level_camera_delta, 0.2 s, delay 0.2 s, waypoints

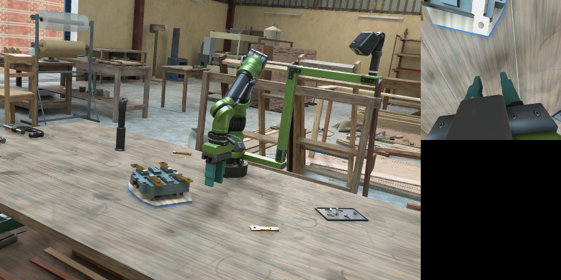R 56 429 1255, -1 100 1, 57 0 82, 39. Camera 532, 2 23 97, 99 -10 0

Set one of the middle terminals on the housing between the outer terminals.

R558510460499467499498
